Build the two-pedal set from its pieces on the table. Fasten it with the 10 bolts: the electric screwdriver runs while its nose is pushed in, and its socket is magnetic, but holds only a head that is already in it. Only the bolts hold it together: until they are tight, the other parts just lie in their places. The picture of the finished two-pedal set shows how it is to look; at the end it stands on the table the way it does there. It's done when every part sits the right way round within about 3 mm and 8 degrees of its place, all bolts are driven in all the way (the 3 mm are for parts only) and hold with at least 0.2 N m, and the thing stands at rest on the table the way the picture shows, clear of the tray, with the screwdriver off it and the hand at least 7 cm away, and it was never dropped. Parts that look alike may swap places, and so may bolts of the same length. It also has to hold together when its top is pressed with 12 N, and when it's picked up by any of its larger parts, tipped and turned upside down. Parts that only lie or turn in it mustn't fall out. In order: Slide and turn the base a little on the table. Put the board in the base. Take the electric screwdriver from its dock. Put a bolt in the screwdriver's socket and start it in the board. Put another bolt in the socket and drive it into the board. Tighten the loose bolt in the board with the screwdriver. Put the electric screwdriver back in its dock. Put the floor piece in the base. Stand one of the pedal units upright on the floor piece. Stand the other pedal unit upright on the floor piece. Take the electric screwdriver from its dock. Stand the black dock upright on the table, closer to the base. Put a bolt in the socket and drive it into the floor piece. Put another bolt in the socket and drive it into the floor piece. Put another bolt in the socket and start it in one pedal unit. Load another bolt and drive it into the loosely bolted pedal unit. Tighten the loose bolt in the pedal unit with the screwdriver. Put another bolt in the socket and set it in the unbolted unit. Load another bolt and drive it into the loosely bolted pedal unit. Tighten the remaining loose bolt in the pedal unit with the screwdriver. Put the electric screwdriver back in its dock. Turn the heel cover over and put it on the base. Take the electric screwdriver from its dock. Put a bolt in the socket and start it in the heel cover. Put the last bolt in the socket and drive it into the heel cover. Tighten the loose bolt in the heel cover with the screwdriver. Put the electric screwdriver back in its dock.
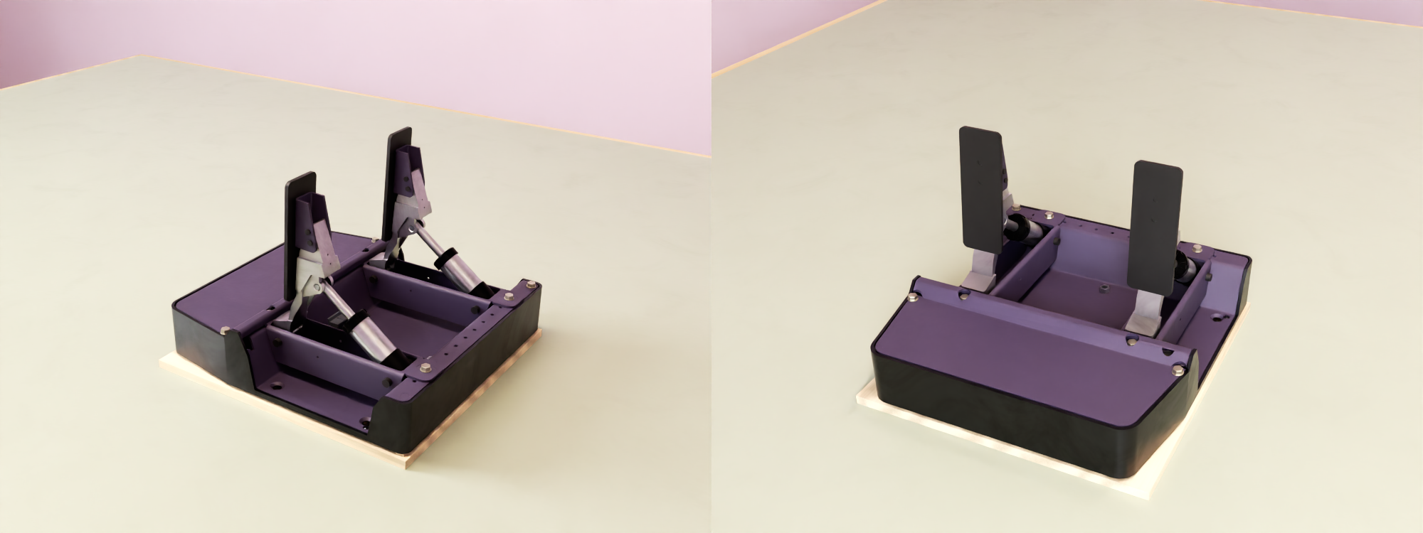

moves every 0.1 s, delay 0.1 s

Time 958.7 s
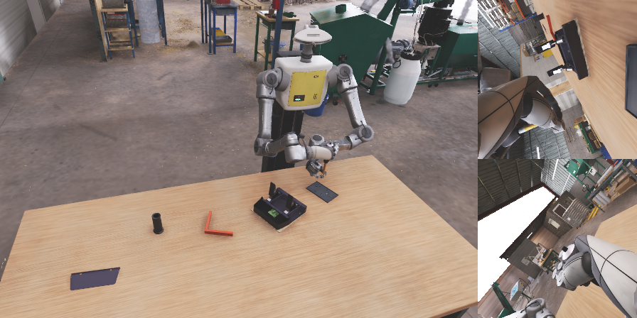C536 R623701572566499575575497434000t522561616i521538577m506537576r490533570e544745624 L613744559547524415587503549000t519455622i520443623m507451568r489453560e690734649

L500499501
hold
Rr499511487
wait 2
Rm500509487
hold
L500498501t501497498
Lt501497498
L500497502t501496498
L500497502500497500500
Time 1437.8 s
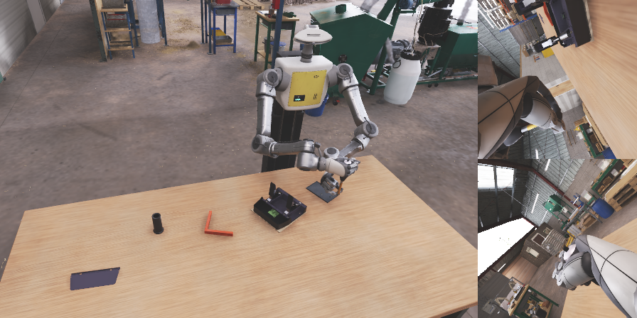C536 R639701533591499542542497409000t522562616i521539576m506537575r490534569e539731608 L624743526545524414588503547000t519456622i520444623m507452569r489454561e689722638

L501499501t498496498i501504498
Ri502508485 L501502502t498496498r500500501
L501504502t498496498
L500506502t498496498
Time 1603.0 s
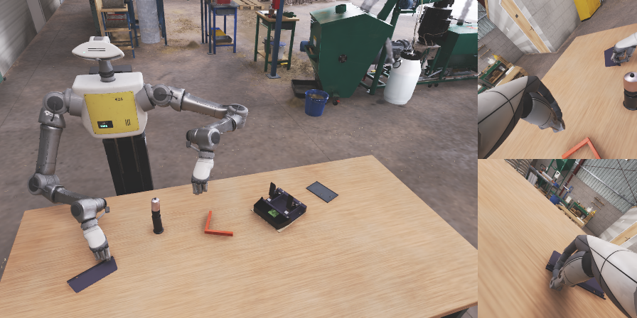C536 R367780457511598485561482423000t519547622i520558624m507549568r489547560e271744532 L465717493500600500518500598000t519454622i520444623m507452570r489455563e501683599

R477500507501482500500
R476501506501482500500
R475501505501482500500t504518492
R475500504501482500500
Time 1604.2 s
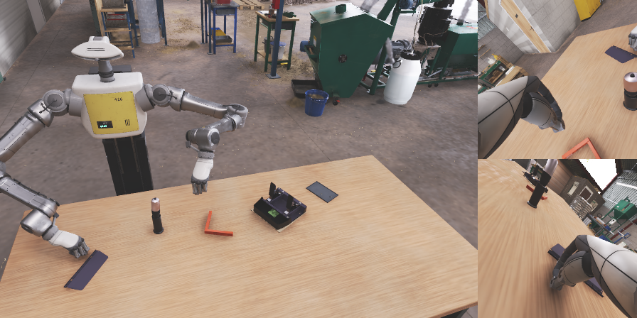C536 R340781460517598496597483484000t519548622i520556622m507549568r489547560e241704512 L465717493501600500518500598000t519454622i520444623m507452570r489455563e501683599

R480499490501482500500t502520490
R480498489501482500500t502519489
R480498488501482500500t502519490
R481498487500482500500t502519489
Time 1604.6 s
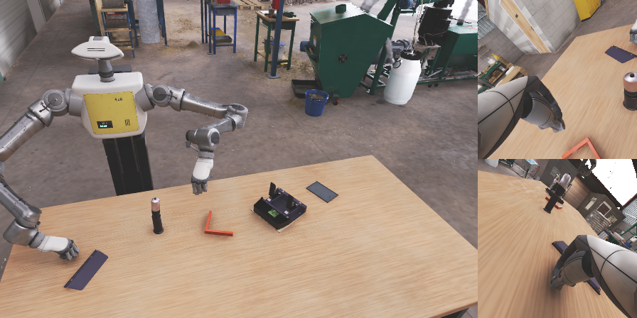C536 R331781456517598500598483508000t519548622i520556622m507549568r489547560e244702509 L465717493501600500517500598000t519454622i520444623m507452570r489455563e501683599

R483498487500483500500t502520489e524500487
R486498488500485500500t502520489
R489498491501488501500t502520489
R493499494501491501500t502520489
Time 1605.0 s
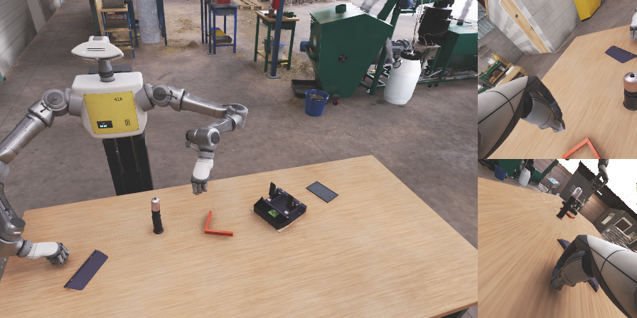C536 R324781450517598504593482531000t519548622i520556622m507549568r489547560e251703505 L465717493501600500517500598000t519454622i520444623m507452570r489455563e501683600

R496499497500495500500t502520489
Rt502520489
Rt502520489
R499498501500500501500t502520489
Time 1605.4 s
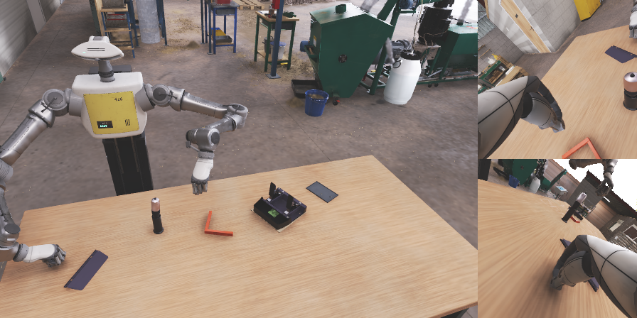C536 R322781449517598506590482539000t519548622i520556622m507549568r489547560e255703503 L465717493501600500518500598000t519454622i520444623m507452570r489455563e501683600

Rt502520489
Rt502520489
Rt502520489
Rt502520489
Rt502520489
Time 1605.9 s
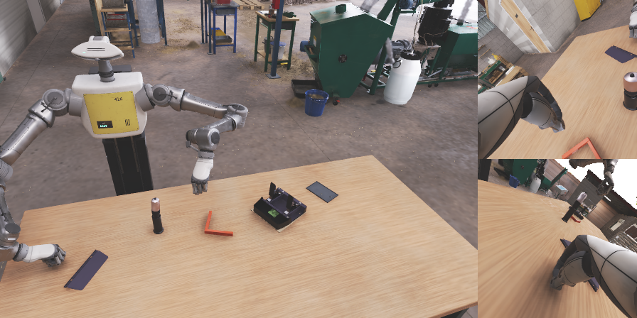C536 R322780449516598507590483539000t519548622i520556622m507549568r489547560e255703503 L465717493501600500517500598000t519454622i520444623m507452570r489455563e501683600

Rt501515492i502486492m500499501r500499501
Rt499500497i500499497m500500502r500497506
Rt497486500i498512500m500500508r500498506
Rt497484501i498515502m499499511r500497508
Rt498487501i498513502m500499505r500499506
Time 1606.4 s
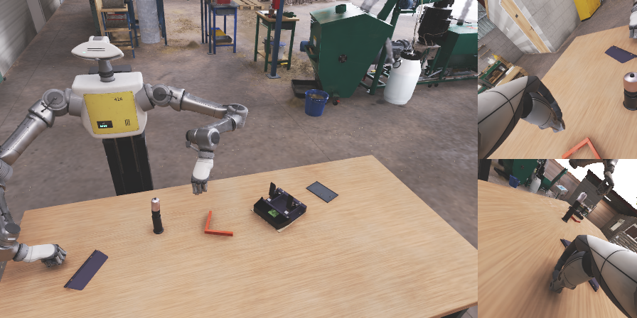C536 R322780449516598507590483539003t518537622i519565623m507548576r489544567e255703503 L465717493501600500517500598000t519454622i520444623m507452570r489455563e501683600

Rt499493500m500500502
Rt499495500m500500502
Rr500500501
hold
Rt500497501
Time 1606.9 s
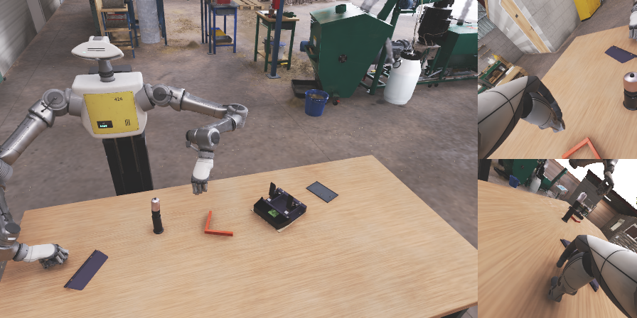C536 R322780449516598507590483539012t517531621i518571623m507547580r489543571e255703503 L465717493501600500517500598000t519454622i520444623m507452570r489455563e501683600

R500498500
R500496500
R500489501t500498501
R500480501t500501500
R500474501t500502500
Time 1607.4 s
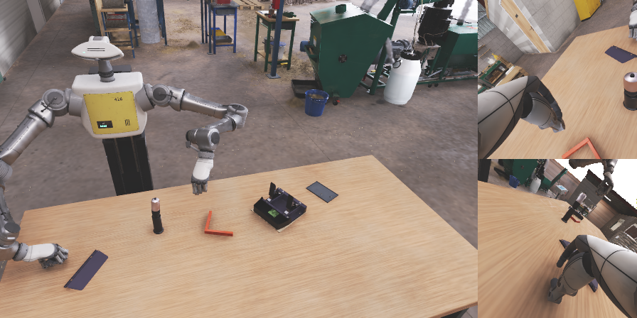C536 R322779449516598507590483539014t516529622i518571623m507547580r489543571e254702503 L465717493501600500518500598000t519454622i520444623m507452570r489455563e501683600

R500471501
R500475501e495486496
R500482501
R499490501
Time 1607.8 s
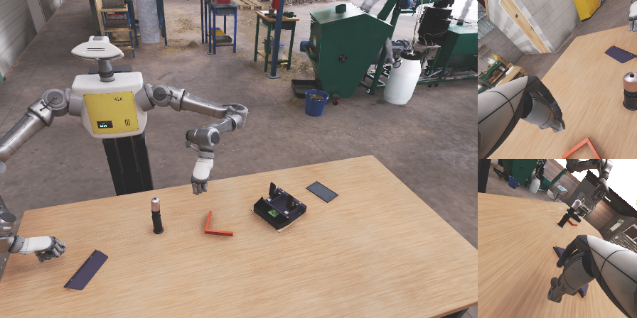C536 R322768449516599506590483539013t516530622i518571623m507547580r489543571e250696503 L465717493501600500518500598000t519454622i520444623m507452570r489455563e501683600

hold
hold
hold
R500499501
hold
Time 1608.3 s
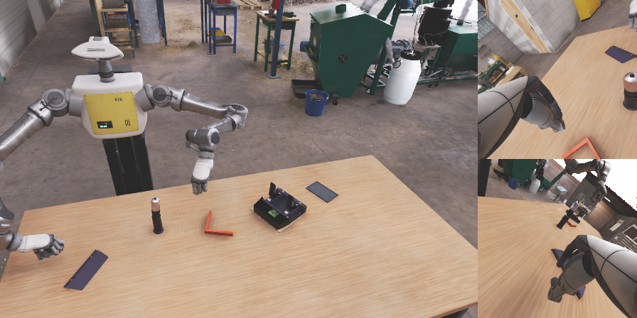C536 R322765449516598507590483539013t516530622i518571623m507547580r489543571e249695503 L465717493501600500517500598000t519454622i520444623m507452570r489455563e501683600

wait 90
R499498501500501500500
R499495501500503500500
R498491501500506500500
R495485501500510501500
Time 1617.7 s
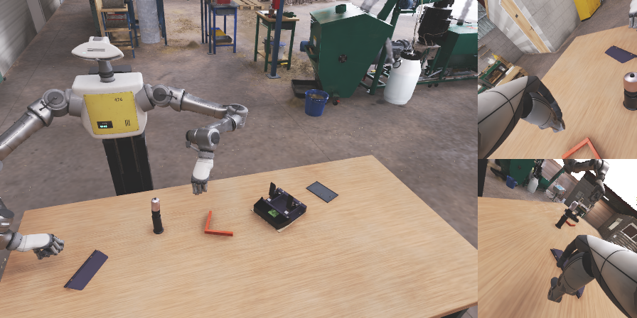C536 R322764449516598506592483536013t516530622i518571623m507547580r489543571e248694503 L465717493501600500518500598000t519454622i520444623m507452570r489455563e501683600

R493480501500514502500
R491477502500517502500
R491475502500519502500
R492474501501519502500
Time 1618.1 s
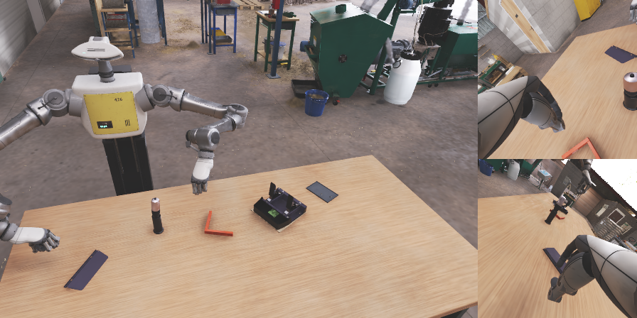C536 R319756449514599503598486516013t516530622i518571623m507547580r489543571e239689507 L465717493501600500518500598000t519454622i520444623m507452570r489455563e501683600

R492474501501519501500e480475509
R491474501500519502500
R491474500500519502500
R492474501500519502500
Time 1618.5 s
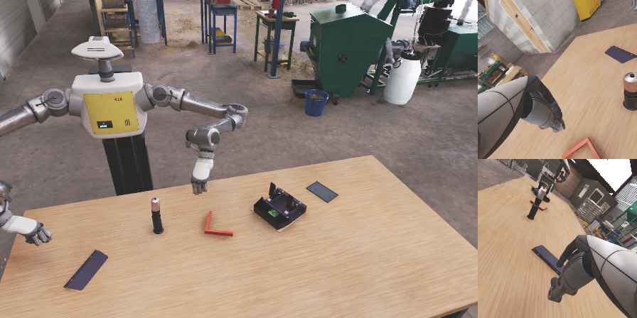C536 R315745449511599500599489488013t516530622i518571623m507547580r489543571e230678512 L465717493501600500518500598000t519454622i520444623m507452570r489455563e501683599

R492474501500518502500
R493473501501518503500
R493474501501519503500
R492474501500519503500
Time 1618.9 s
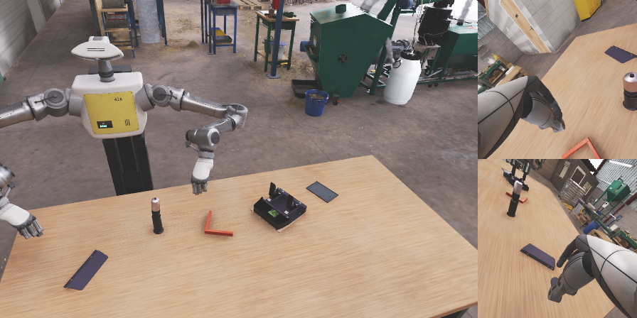C536 R312733449507600499591494458013t516530622i518571623m507547580r489543571e223665517 L465717493501600500518500598000t519454622i520444623m507452570r489455563e501683599

R492474501500519502500
R492473501501519503500
R492474500501518503500
R493477500501517503500
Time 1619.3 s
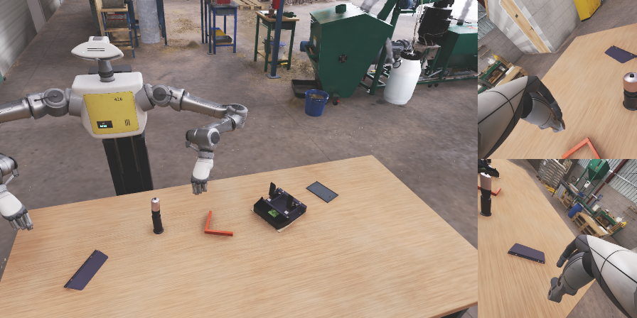C536 R309724449503600499578497438013t516530622i518571623m507547580r489543571e220661520 L465717493501600500517500598000t519454622i520444623m507452570r489455563e501683599

R494482500500514502500
R496487500500509501500
R497492501500505501500
hold
